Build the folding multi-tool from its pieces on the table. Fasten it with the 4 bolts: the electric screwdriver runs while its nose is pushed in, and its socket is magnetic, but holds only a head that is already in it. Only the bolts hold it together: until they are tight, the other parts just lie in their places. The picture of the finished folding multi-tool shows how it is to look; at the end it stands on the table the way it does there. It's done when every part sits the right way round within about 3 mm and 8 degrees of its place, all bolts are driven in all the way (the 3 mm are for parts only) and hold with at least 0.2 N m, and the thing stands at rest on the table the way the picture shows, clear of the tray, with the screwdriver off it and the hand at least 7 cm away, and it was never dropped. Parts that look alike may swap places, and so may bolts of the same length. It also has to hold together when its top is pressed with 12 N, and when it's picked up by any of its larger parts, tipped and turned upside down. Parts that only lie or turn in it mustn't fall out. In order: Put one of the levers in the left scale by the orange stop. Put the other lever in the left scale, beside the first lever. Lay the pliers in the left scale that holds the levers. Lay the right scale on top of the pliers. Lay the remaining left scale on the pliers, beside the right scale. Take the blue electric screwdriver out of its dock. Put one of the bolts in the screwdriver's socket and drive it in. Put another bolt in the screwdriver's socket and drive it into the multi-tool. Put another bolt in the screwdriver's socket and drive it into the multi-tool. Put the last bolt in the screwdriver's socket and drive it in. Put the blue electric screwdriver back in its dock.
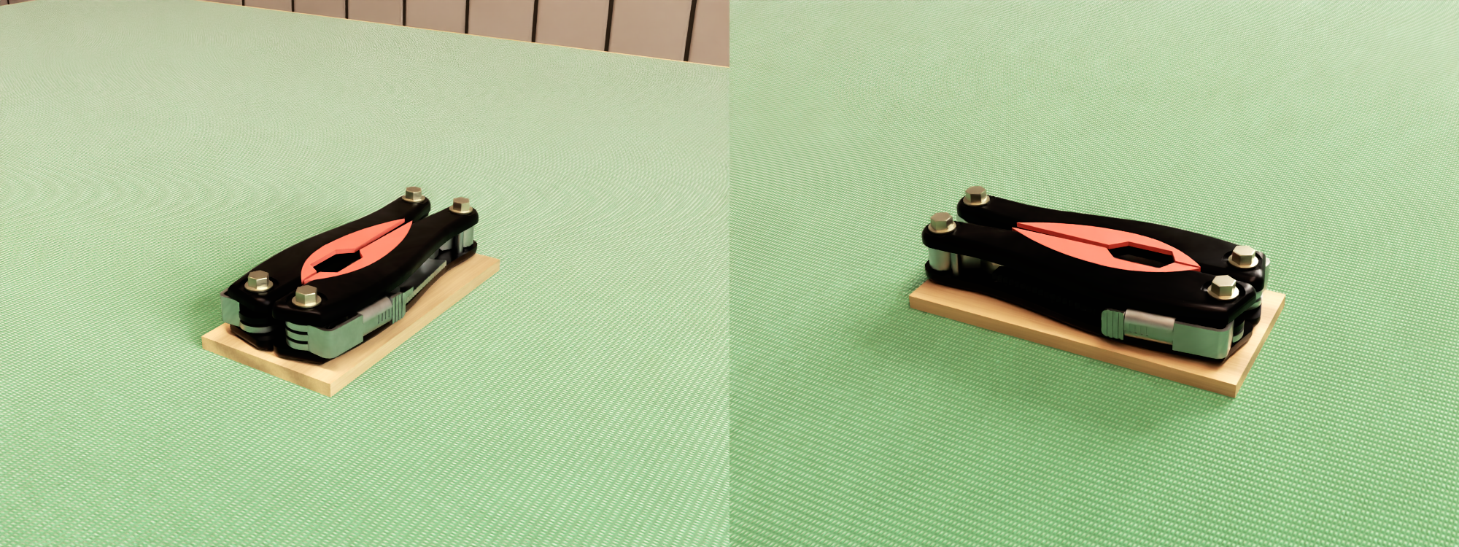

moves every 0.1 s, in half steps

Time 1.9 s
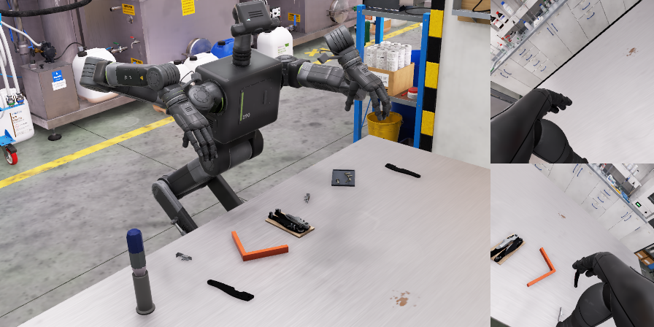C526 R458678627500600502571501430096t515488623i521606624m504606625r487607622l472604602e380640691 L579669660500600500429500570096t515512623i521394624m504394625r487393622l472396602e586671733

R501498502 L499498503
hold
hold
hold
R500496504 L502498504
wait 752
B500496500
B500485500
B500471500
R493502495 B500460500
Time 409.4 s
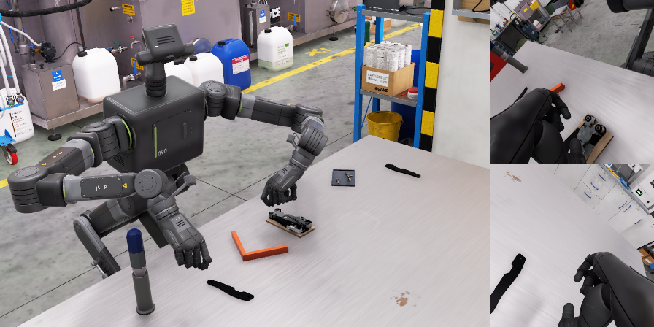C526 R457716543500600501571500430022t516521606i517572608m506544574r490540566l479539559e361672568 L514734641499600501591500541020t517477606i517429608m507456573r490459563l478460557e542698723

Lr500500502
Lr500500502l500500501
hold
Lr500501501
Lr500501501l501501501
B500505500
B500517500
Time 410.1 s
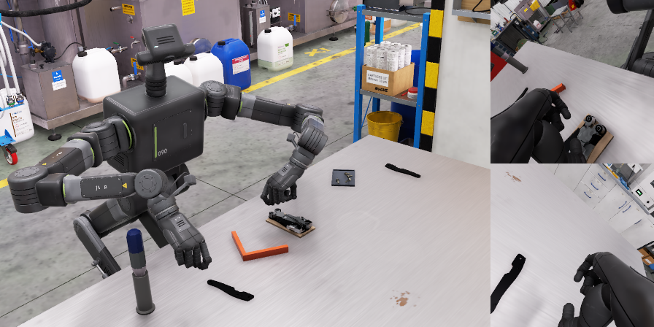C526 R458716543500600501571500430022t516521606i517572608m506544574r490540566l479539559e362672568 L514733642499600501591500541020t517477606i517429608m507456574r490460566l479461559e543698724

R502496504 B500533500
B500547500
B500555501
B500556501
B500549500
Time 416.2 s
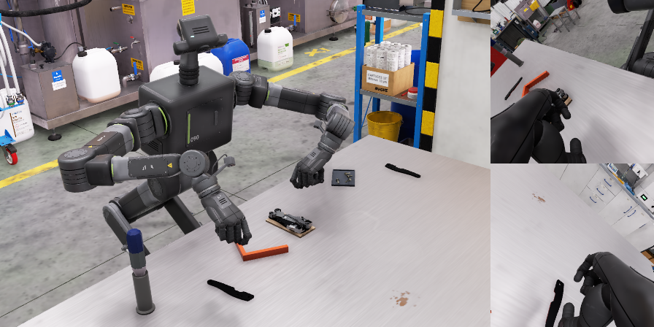C526 R481716566500600501570501428022t517521606i517572608m506544574r490540566l479539559e385672591 L537733665499600501590500543020t517477606i517429608m507456574r490460566l479461559e565698748

R496506502500514500500 L512486503500486500500
R496510500500522500500 L518482505500478500500
R495514498500530500500 L526476508500470500500
R496520497500536500500 L528472508499464498500
R495522498498540501500 L533470509499462498500
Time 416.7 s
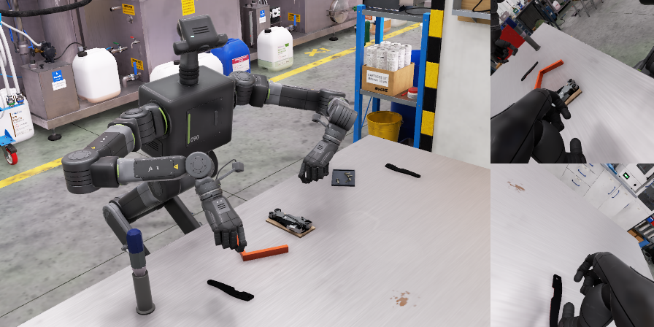C526 R480720565501600501551501414021t517522606i517572608m506544574r490540566l479539559e387673591 L543728666500600501578500563020t517477606i517429608m507456574r490460566l479461559e566696753

R493524499498540501500 L534472506500460500500
R492524497500540500500 L534476506498460501500
R491524495500538500500 L533478509500462500500
R491524495500538500500e529502495 L535478512500462500500
R494524496500540500500 L537476511500462500500
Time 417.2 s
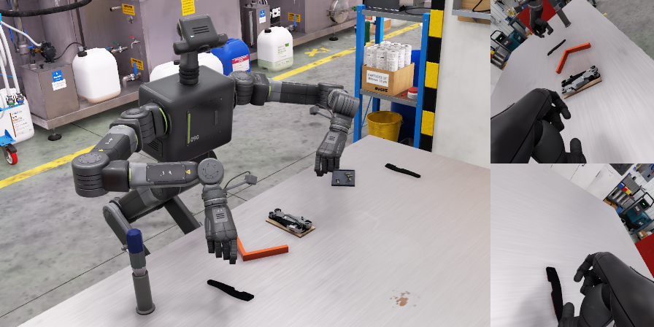C526 R478726564501600501519501402021t517522606i517572608m506544574r490540566l479539559e393674589 L552722668499600501552500586020t517477606i517429608m507456574r490460566l479461559e566692762

R494522496500540500500 L536478509499462498500
R491524495499540503500 L537480509499460498500
R491524495498540501500 L537480509500460500500
R492522497500538500500 L536482509500462500500
R493524499500540500500 L534484510500462500500
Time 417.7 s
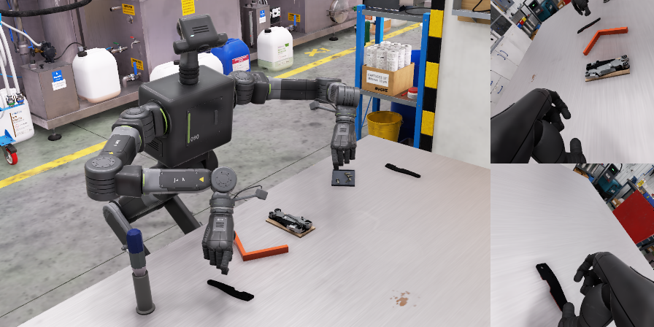C526 R477733563501600501484501401021t517522606i517572608m506544574r490540566l479539559e401677588 L562718670499600500520500598020t517477606i517429608m507456574r490460566l479461559e565689768

R493522499500540500500e534508497 L534482510499460498500
R493524499500540500500 L536484509499460498500e499484516
R492524497500538500500 L540486510500462500500
R494524496500538500500 L539486508500462500500
R495524498500536500500 L537488509502462499500
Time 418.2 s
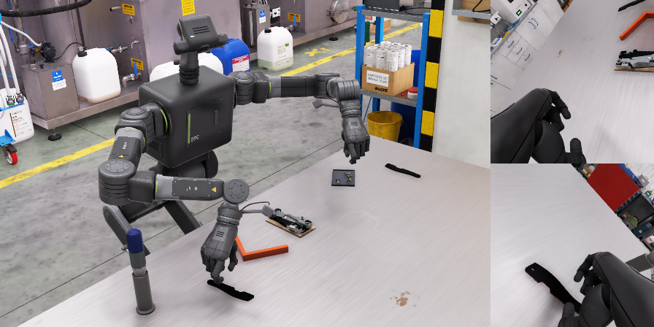C526 R476740562501600500451501413021t517522606i517572608m506544574r490540566l479539559e408680588 L572714672499600500485500599020t517477606i517429608m507456574r490460566l479461559e565686772

R495522498500532500500 L537490509501460497500
R495522498500526500500 L538492510499460498500
R496518497500516500500 L538496510499460498500
R498512501500508500500 L540496510500462500500
R498506501500504500500 L537500509500462500500
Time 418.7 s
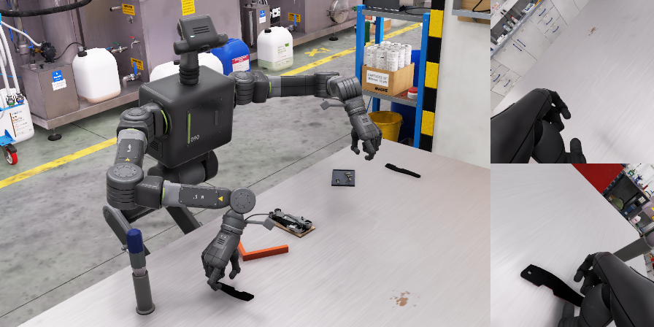C526 R475744561501600500437501422021t517522606i517572608m506544574r490540566l479539559e413683588 L583714674499600499453500588020t517477606i517429608m507456574r490460566l479461559e565685773

L536500509500462500500
L532504507501464497500
L529504506501468497500
L521502503500476500500
L515500504500484500500
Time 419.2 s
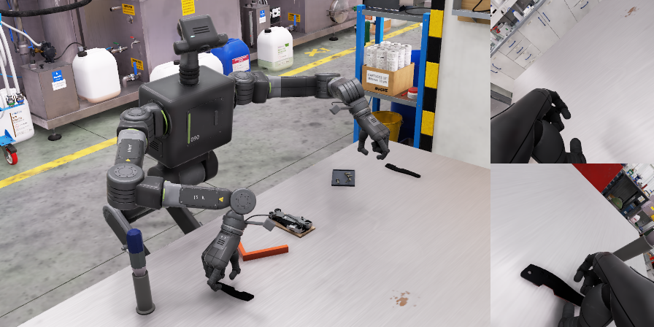C526 R475745561501600500437501422021t517522606i517572608m506544574r490540566l479539559e413684588 L591715676499600500431500572020t517477606i517429608m507456574r490460566l479461559e565685771

L507498501500490500500
hold
hold
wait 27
R498500501
R497504499
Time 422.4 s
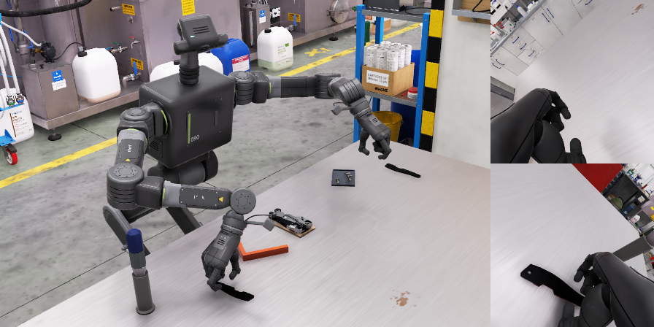C526 R475745561501600500437501422021t517522606i517572608m506544574r490540566l479539559e413684588 L591715676500600500429500570020t517477606i517429608m507456574r490460566l479461559e565685770

R497512499
R497516499
R497516499
R497512499
R498506501
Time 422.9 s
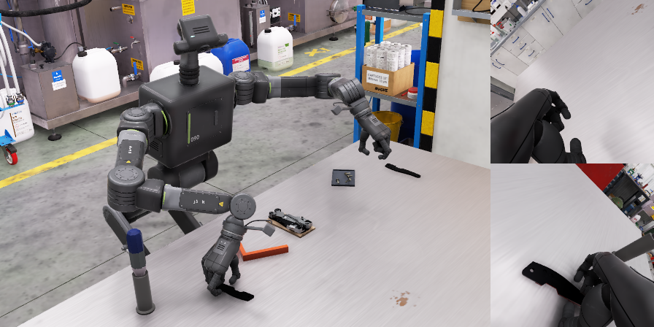C526 R475749561501600500437501422021t517522606i517572608m506544574r490540566l479539559e413685588 L591715676500600500429500570020t517477606i517429608m507456574r490460566l479461559e565685770

hold
Rt500501500i500498500
Rt501505500i501495500
hold
Ri501495500
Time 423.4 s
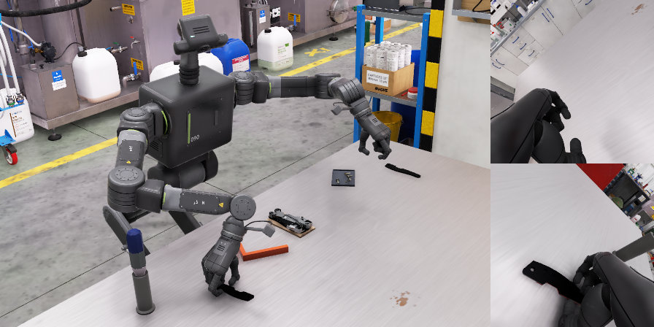C526 R475749561501600500437501422015t517526606i518568608m506544574r490540566l479539559e413686588 L591715676500600500429500570020t517477606i517429608m507456574r490460566l479461559e565685770

Rt500502500i500495500
Ri500495500
Rt500502500i500495500
Rt500503500i500501500
Rt500501500i500499500
Rt500502499i500497499r500500499
Rt500505498i501492497m500500497r500500497l500500498
